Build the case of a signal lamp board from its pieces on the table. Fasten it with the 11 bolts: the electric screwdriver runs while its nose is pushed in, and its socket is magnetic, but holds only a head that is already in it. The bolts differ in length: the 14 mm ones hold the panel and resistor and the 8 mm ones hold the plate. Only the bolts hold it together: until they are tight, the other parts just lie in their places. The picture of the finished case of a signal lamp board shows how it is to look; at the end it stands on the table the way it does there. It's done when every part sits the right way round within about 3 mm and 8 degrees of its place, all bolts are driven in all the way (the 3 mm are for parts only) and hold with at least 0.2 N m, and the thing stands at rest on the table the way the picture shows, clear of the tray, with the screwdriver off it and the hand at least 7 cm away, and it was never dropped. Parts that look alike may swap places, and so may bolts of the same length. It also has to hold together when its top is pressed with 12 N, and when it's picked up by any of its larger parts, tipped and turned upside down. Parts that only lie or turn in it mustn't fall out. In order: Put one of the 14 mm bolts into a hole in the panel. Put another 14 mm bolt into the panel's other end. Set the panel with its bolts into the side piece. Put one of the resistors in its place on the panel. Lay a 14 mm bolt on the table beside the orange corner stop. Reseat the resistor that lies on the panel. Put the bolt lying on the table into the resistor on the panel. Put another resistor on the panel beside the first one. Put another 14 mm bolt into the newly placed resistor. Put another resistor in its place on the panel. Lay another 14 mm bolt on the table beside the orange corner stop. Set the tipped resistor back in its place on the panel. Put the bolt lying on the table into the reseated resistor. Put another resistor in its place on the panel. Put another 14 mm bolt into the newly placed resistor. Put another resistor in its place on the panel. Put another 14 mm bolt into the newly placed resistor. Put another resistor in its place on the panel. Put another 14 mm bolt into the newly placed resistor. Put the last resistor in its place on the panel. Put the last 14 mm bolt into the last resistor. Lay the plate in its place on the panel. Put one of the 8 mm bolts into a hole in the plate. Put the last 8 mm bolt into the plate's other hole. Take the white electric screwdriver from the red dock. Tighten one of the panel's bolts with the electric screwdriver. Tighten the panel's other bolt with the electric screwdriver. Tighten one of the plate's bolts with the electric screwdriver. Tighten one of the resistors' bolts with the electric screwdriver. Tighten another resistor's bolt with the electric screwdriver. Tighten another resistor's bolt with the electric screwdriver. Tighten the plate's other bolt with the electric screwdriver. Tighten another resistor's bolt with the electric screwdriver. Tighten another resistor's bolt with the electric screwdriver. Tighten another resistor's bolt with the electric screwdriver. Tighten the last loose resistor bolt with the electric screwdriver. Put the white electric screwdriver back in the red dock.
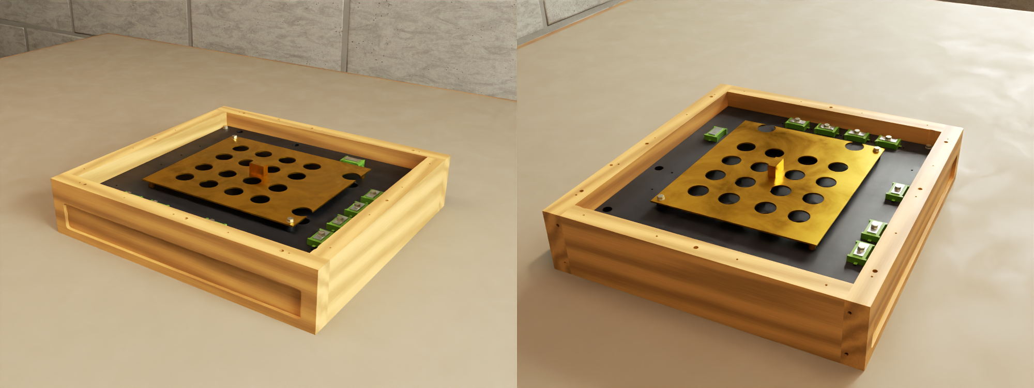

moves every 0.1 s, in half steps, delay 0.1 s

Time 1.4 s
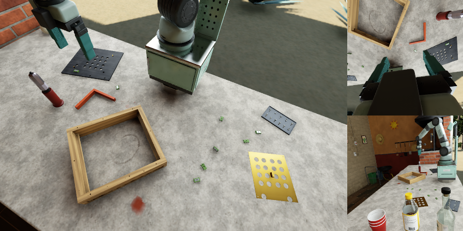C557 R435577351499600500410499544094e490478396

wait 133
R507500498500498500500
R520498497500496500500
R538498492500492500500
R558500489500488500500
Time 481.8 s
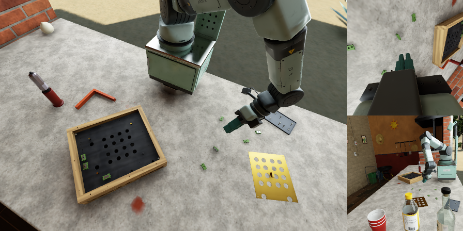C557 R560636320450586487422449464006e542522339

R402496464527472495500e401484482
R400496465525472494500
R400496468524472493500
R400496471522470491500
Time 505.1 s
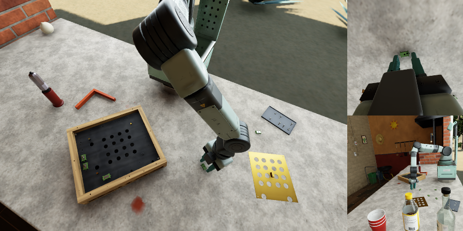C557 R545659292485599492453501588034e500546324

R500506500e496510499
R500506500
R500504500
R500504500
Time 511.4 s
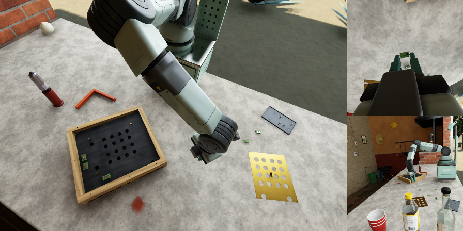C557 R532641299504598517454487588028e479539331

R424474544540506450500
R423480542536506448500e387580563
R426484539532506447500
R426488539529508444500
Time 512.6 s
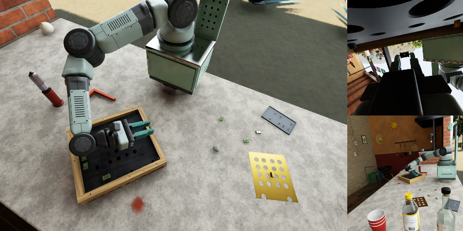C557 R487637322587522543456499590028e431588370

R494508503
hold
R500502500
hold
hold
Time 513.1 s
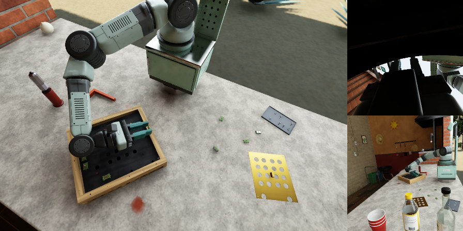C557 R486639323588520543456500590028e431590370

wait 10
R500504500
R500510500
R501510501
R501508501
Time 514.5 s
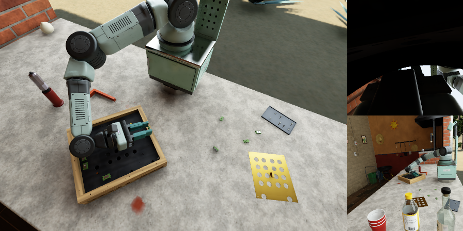C557 R486640323588520543456500590028e432590370

R500506500e503494491
R500506500
Re503490489
R500504500e503488489
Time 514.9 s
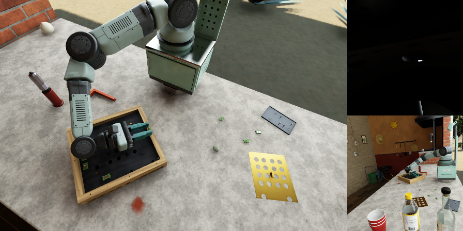C557 R486641323588520543456500590028e432590369

R500504500
hold
R500502500
R500502500
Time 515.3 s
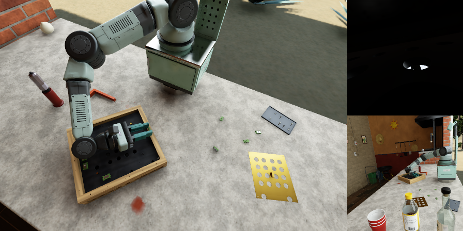C557 R487642323588520543456500590028e432588368

R500504500
R500500500
hold
hold
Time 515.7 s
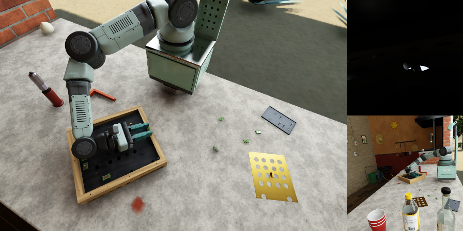C557 R487642323588520543456500590028e433588368

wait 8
R500500500500500500514
R500500500501500499508
hold
R500500500500500500496
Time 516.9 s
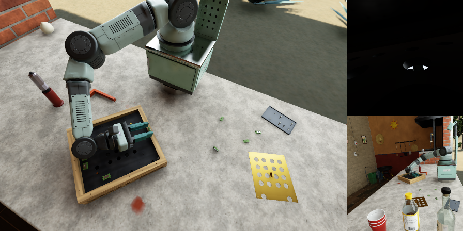C557 R486642323588519543456500590042e433588368

hold
hold
hold
R499490499
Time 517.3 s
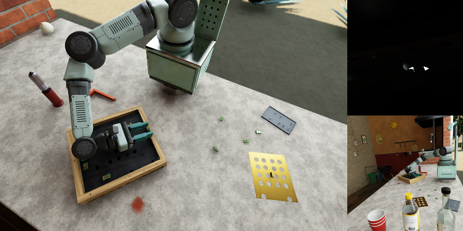C557 R487642323588519543456500590038e433588368

R493476496
R491470494492498503500
R491472497483494506503
R493478499470490510500
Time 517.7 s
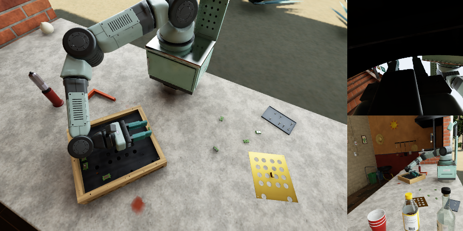C557 R485638322588521543455502589038e432585368

R497488497456484516496e485454513
R499496499449478521500
R497498500448476522500
R497500500449472521500e489450514
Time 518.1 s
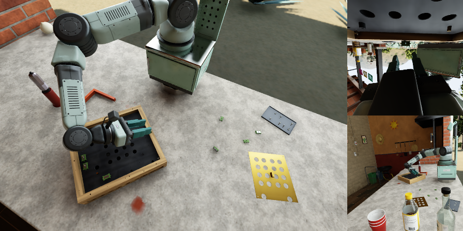C557 R485635322579544543444521580037e429575370

R497502500451468522500
R497502500455466523500
R496502499457462525500e499454504
R496502499459460525503
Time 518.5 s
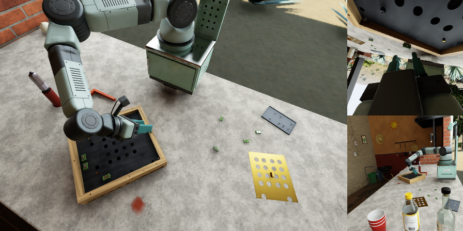C557 R484635322559571538423535553037e427563372

R494502497461458526500
R494502497465456527496
R496500499469454529500e514454488
R494498500474452530500
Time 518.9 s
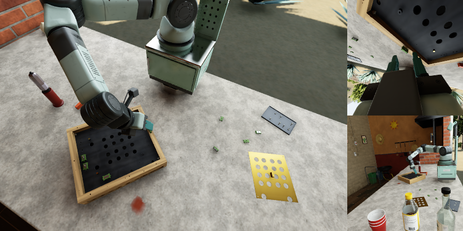C557 R483635321532590529405528515040e429553372

R494498497475452532500
R494498497479452533500e528454474
R494498497484452534500
R494496497488450536500
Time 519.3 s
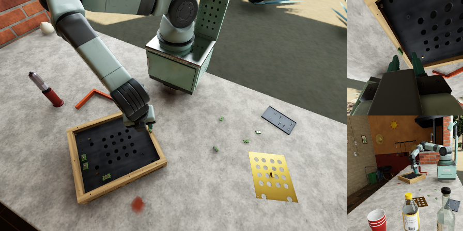C557 R482635321500599517403504476036e433543367

R494496497489450537503e540466461
R493494499494452538500
R493494499496452541500
R496494499499454541496e556484448
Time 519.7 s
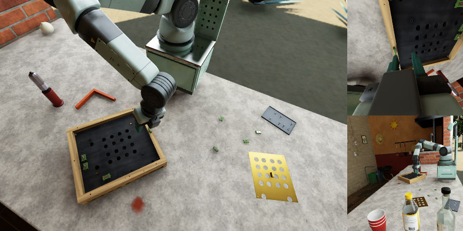C557 R481634321469595503422476442039e443535359

R497492497504456542500
R497492497506458545500
R499492499508460547496e571508441
R500492500512462548500
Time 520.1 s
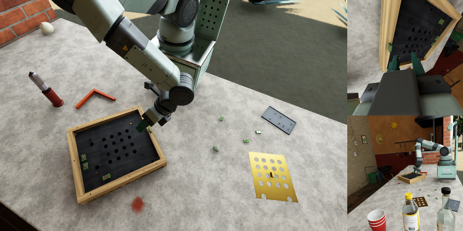C557 R480633320441580489458457420035e456532346

R500490500514464549500
R501490499515466551500e599514443
R503492500518470551500e625506445
R504490501521474553500e643506452
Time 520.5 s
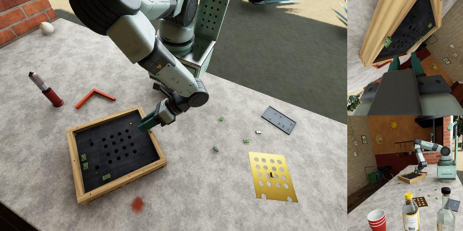C557 R480631320420555476498458409033e475535334

R504488501522478555503e651516462
R507490501522480555500e654530473
R510492504522484555500e650544483
R521500510518486548496e634556493
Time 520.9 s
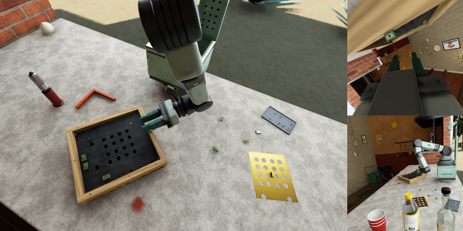C557 R481629320409524466529479407036e507539325

R534512516515486537500e616564501
R536534521509488522500e601568508
R533556518503492508500e594570515
R520554511501496501500e568556516
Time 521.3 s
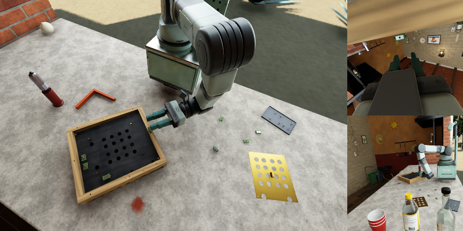C557 R487632323410503457543500410032e533552325

R509538506500498500500e540536511
R503522503
R501512501501500499503
hold
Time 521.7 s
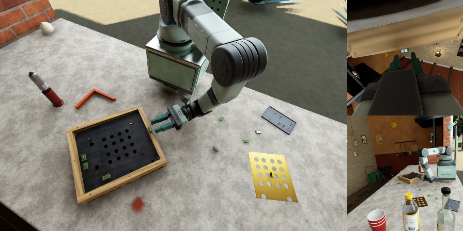C557 R490641325411502455545500411032e544561327

hold
R500500500500500500497
hold
hold
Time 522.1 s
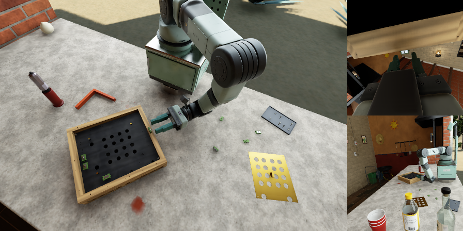C557 R490641325411502455545500411032e544562327

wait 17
R497500497
R493502496500498500500
R490504496500496500500
R490504496
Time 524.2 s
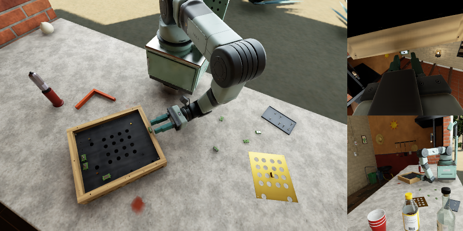C557 R489641324411502455545500411031e543562327

R490504496500498500500
R491504494
R493502496
hold
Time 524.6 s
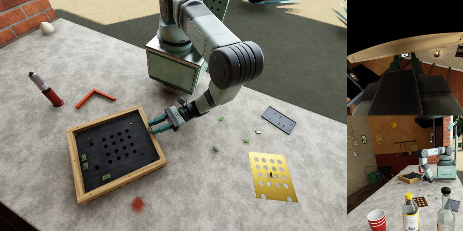C557 R487642323412502453547500412031e542563327

hold
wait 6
R499500499
hold
hold
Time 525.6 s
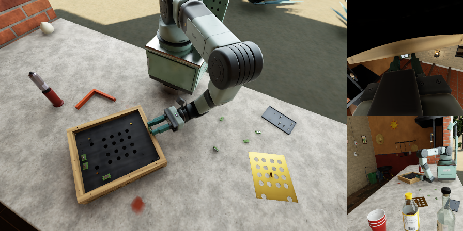C557 R486642323412502453547500412031e542563327

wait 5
R500500500500500500494
hold
hold
R500500500500500500494
hold
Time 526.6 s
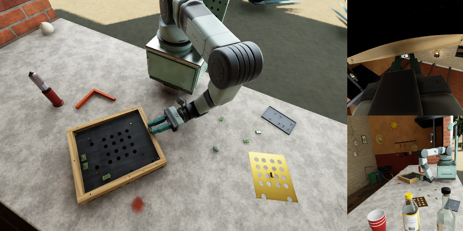C557 R486642323412502453547500412023e542563327

R500500500500500500494
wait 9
R500492500
R500478500
R496468499493502493500
R489462497480504481500
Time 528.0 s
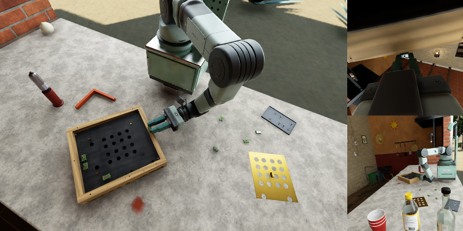C557 R486640323412502453547500412022e542561327

R483466497471508469500
R479478496463512461500
R477488495460514458500
R476492496458516457500
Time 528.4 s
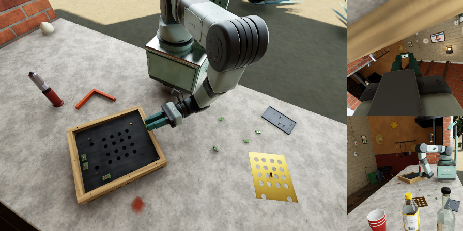C557 R483633322411512457539473412022e536547327

R476494496457520458500
R476498496457522458500
R476500496458522460500
R477498498460524461500
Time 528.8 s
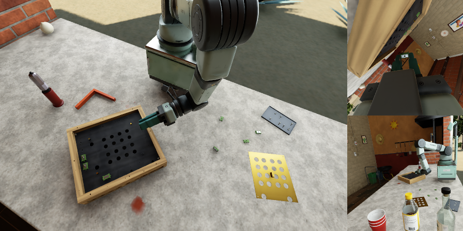C557 R478632321411528463512437424022e525536327

R477498498460526464500
R477500500460530464500
R477500500460530464500
R476500499460532464500
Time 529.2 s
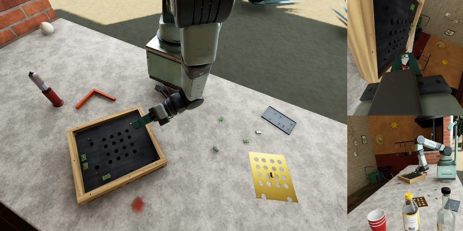C557 R473632321414542470478418448022e513527330

R477502500463534467500e438468521
R476502499461536468500
R479502499463536470500
R477502500463540470500
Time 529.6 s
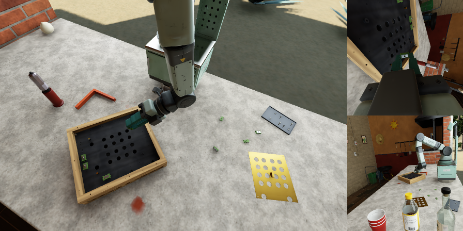C557 R468632321420556477447417484022e500519334

R479504502464540471500
R479504502466540469500
R479502502467542471500
R477502503467546474500
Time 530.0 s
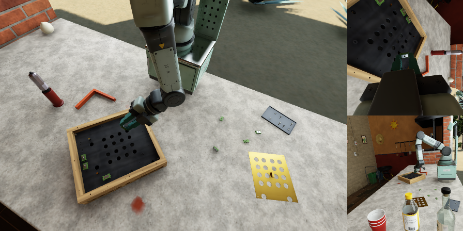C557 R463633321428568484431432525022e489514340

R476504502467548474500
R476504502470546474500
R477504503471548475500
R480504503471550475500
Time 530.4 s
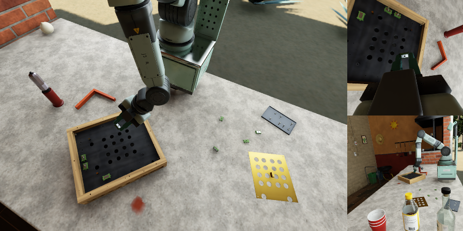C557 R458633321438578490435457563022e479510347

R479504505473552476500
R477504503474552478500
R477506503477552478500
R479506505477552478500
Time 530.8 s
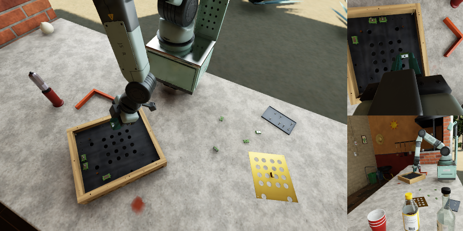C557 R453634322450586495460483590022e471508353

R479504505478554479500
R479506505481554479500
R479506505484556479500
R480506506484556479500e459508528
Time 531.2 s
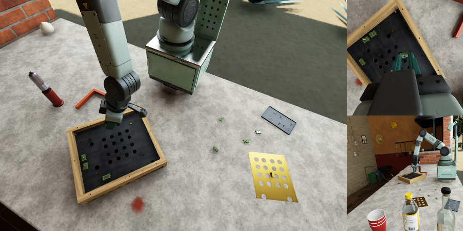C557 R448635323463593498499502600022e464507359

R480508506486556480500
R479508505487556482500
R480510506490558482500
R480510506490558482500e459518528
